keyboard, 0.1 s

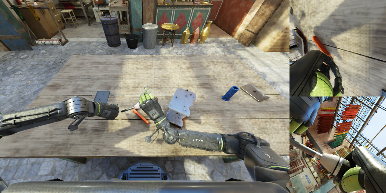R -9 407 341, -26 15 95, -55 -84 -2, 0, tips 15 43 122, 21 49 125, 4 44 121, -12 47 122, -27 89 109. L -182 491 322, -8 60 79, -81 -51 30, 0, tips 18 -39 106, 20 -51 108, 6 -45 63, -10 -43 56, -22 -41 51. Base. Head 0 50. Camera 573, 0 77 64, 100 0 0

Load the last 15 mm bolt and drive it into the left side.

L> d1 r1 s2 i1 e2
